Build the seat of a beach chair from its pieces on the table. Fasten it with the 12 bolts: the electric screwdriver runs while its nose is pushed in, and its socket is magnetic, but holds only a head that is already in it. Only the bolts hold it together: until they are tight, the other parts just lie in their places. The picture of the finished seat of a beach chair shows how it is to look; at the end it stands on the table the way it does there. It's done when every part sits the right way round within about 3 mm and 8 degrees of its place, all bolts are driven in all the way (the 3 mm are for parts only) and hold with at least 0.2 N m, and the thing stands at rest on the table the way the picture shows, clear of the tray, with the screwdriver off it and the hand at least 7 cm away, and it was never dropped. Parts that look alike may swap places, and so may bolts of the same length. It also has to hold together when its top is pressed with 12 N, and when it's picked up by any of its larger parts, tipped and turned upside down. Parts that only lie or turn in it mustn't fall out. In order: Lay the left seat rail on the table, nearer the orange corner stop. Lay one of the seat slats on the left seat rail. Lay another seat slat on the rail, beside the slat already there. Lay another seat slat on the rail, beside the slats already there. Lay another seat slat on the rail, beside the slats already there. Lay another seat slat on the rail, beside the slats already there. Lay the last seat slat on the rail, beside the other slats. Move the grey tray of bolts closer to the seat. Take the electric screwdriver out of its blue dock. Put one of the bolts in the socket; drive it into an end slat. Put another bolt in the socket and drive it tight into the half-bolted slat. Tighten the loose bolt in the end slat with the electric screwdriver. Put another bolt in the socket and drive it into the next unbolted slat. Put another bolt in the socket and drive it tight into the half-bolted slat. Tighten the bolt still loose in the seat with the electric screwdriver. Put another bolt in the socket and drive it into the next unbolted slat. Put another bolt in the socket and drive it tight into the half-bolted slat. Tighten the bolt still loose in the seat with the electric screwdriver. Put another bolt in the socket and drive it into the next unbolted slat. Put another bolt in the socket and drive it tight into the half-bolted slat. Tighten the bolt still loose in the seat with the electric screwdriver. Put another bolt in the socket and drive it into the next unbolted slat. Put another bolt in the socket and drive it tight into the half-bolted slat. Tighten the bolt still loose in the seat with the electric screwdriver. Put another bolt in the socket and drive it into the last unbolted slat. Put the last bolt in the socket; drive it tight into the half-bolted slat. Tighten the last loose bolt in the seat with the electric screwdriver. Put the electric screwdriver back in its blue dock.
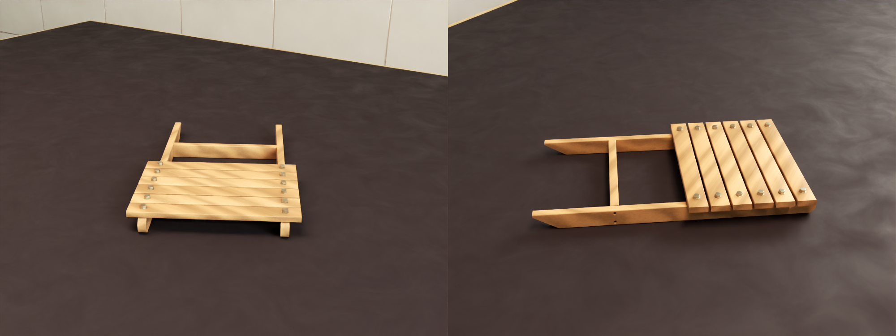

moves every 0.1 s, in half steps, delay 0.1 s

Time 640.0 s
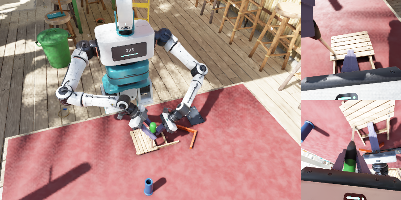C546 R510754434561577481530500595035e394704459 L503785452432570477469501595000e579724535

hold
R500510500
hold
R501510497
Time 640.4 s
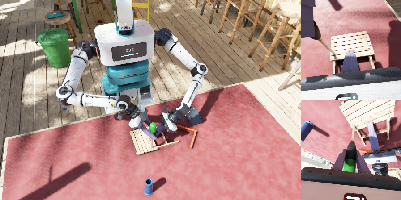C546 R510754434561577481530500595035e394704459 L503785452432570477469501595000e579724535

hold
hold
R499510498
hold
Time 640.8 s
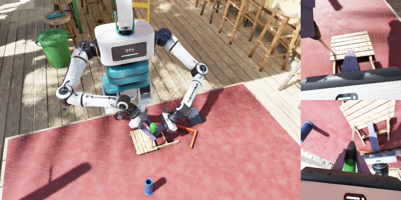C546 R510754434561577481530500595035e395704459 L503785452432570477469501595000e579724535

R501512497
hold
hold
R500512500
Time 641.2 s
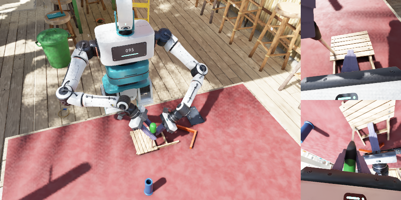C546 R510755434561577481530500595035e395704459 L503785452432570477469501595000e579724535

hold
hold
R501512497
hold
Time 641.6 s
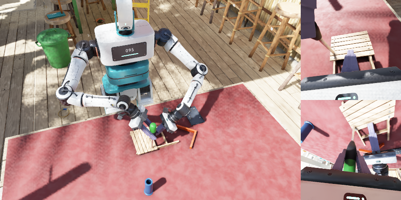C546 R510755434561577481530500595035e394705459 L503785452432570477469501595000e579724535

R501512497
hold
R499512498
R499514498
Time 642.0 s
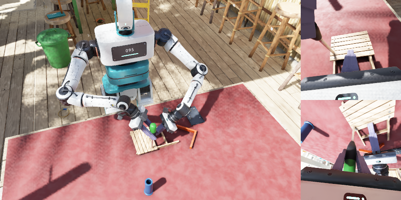C546 R510755434561577481530500595035e395705459 L503785452432570477469501595000e579724535

hold
hold
R501512497
hold
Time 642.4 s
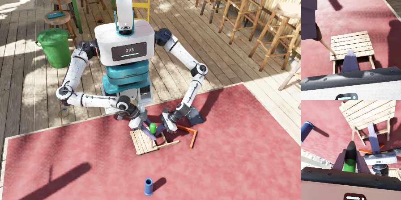C546 R510755434561577481530500595035e394705459 L503785452432570477469501595000e579724535

hold
hold
hold
hold
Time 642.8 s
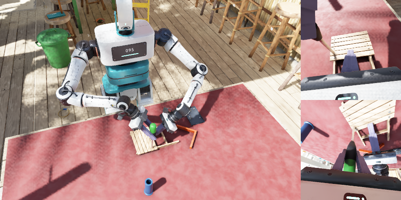C546 R510755434561577481530500595035e394705459 L503785452432570477469501595000e579724535

hold
hold
hold
hold
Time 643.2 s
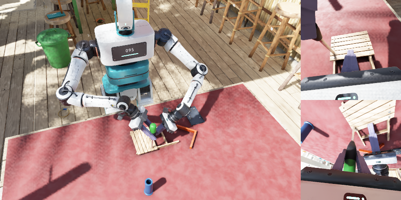C546 R510756434561577481530500595035e394705459 L503785452432570477469501595000e579724535

hold
hold
hold
hold
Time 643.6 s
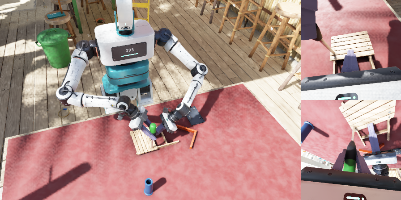C546 R510756434561577481530500595035e394705459 L503785452432570477469501595000e579724535

hold
hold
hold
hold
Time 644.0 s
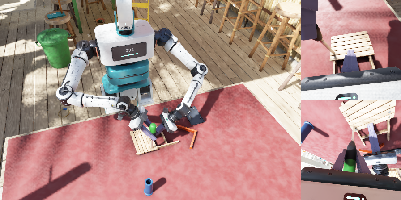C546 R510756434561577481530500595035e394705459 L503785452432570477469501595000e579724535

hold
hold
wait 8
R502506499
R501502497
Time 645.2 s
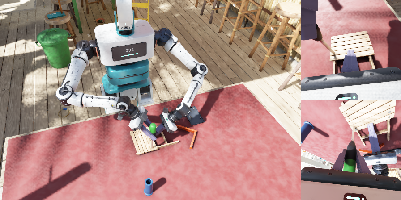C546 R510756434561577481530500595035e394705459 L503785452432570477469501595000e579724535

R501500497
R499500498
hold
hold
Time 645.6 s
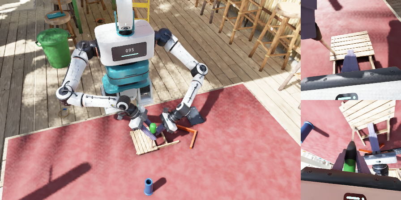C546 R510755434561577481530500595035e394705459 L503785452432570477469501595000e579724535

hold
hold
hold
hold
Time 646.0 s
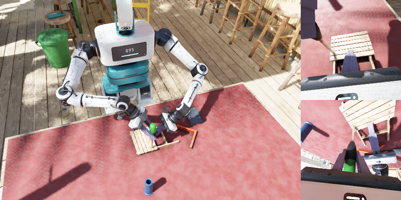C546 R510755434561577481530500595035e394705459 L503785452432570477469501595000e579724535

hold
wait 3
R502498499
R502496499
R496488502
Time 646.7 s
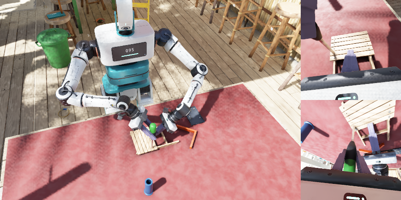C546 R510755434561577481530500595035e394705459 L503785452432570477469501595000e579724535

R486478508
R472474524e471480502
R458482544
R455488564
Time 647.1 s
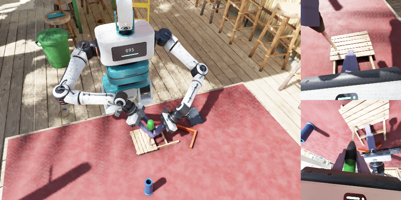C546 R506751438561577480530500595035e391703459 L503785452432570477469501595000e579724535

R460494577
R473498579
R485502577
R496506568
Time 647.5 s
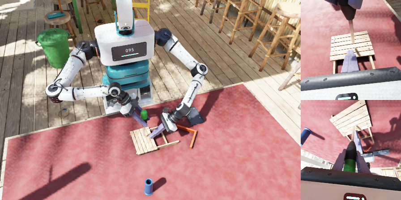C546 R498750454561577480531500595035e381703462 L503785452432570477469501595000e579724535

R506508556
R512508542e519504494
R510504526
R505500513
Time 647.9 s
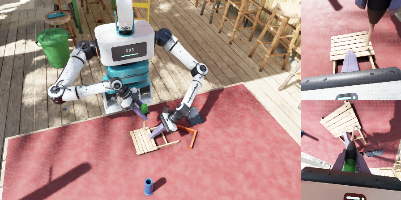C546 R499751466561577480531500595035e383705462 L503785452432570477469501595000e579724535

hold
R500500500
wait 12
R500504500
R500508500
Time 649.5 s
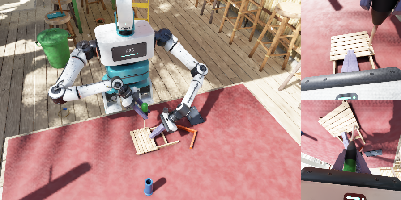C546 R499751467561577481530500595035e384705461 L503785452432570477469501595000e579724535

R502510499
R501508497
R500506500
R500504500
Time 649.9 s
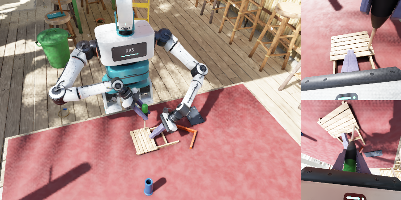C546 R499753467561577481530500595035e384706462 L503785452432570477469501595000e579724535

R502504499
R501506497
R499508498
R499510498
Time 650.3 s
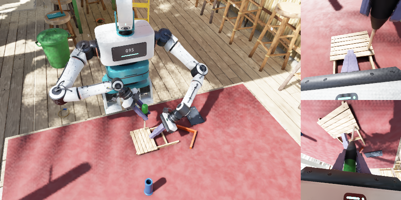C546 R499754467561577481530500595035e384707462 L503785452432570477469501595000e579724535

R499510498
hold
R499510498
hold
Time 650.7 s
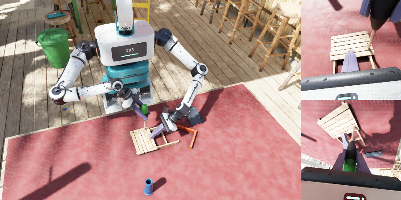C546 R499755467561577481530500595035e384707462 L503785452432570477469501595000e579724535

R502508499
hold
R499508498
R499508498500500500500
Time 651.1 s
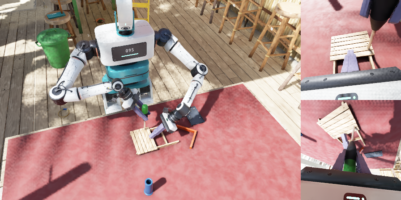C546 R499755467561577481530500595035e384707462 L503785452432570477469501595000e579724535

hold
R501510497
hold
hold
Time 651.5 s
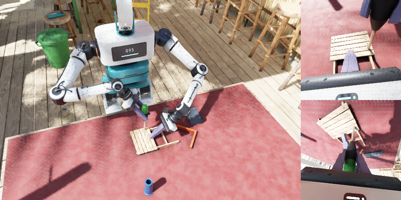C546 R499755467561577481530500595035e384707462 L503785452432570477469501595000e579724535

R499510498
hold
hold
R499510498
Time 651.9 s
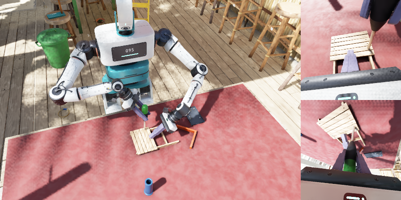C546 R499755467561577481530500595035e384708462 L503785452432570477469501595000e579724535

hold
R501510497
hold
R499510498
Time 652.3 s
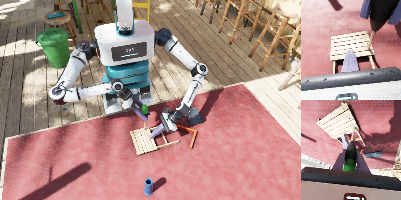C546 R499756467561577481530500595035e384708462 L503785452432570477469501595000e579724535

hold
hold
hold
hold
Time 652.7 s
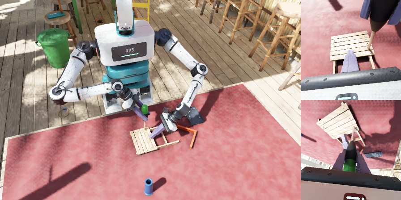C546 R499756467561577481530500595035e384708462 L503785452432570477469501595000e579724535

hold
hold
hold
hold
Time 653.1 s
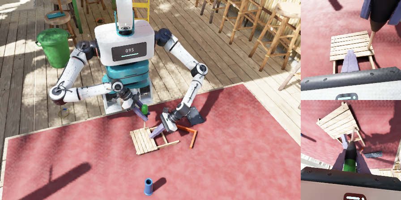C546 R499756467561577481529500596035e384708462 L503785452432570477469501595000e579724535

hold
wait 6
R501508497
R501504497
R501500497
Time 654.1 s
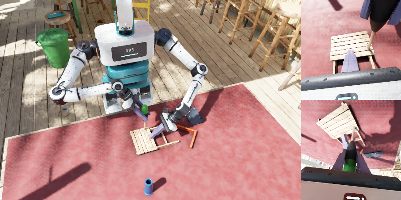C546 R499756467561577481530500595035e384708462 L503785452432570477469501595000e579724535

R501500497
R501500497
hold
hold
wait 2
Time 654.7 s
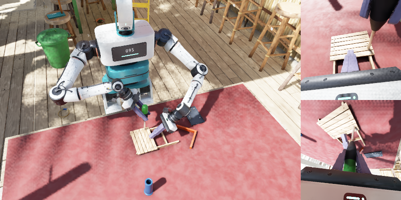C546 R499755467561577481530500595035e384707462 L503785452432570477469501595000e579724535

hold
hold
hold
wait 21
R499498498
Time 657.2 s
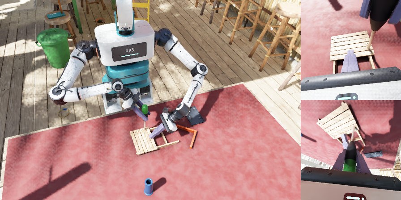C546 R499755467561577481530500595035e384707462 L503785452432570477469501595000e579724535

R499492498
R499480498
R501466497
R502456499501502502500 L503520505
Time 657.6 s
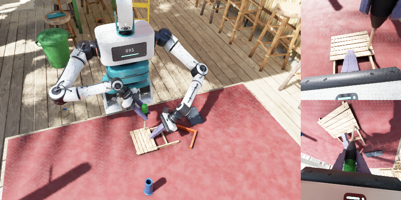C546 R499752467561577481530500595035e384707462 L503785452432570477469501595000e579724535

R500448496501504502500 L503516505
R493446488501512502500 L502506504
R488450479501522502500 L502492504
R486452471502532504500 L506474506503500496500e513476499
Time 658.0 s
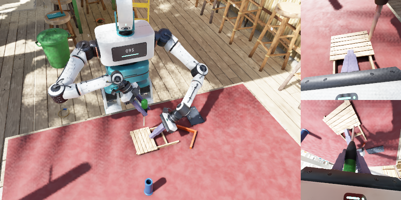C546 R498741465558578477537500593035e386701460 L503785452433571478469500595000e579724535

R483452466502538504500 L516460512502498495500
R482456464499540503500e524466489 L537468530506498490500
R480458463497540499500 L556484547508496486500
R481458465496538497500 L569494555509496484500
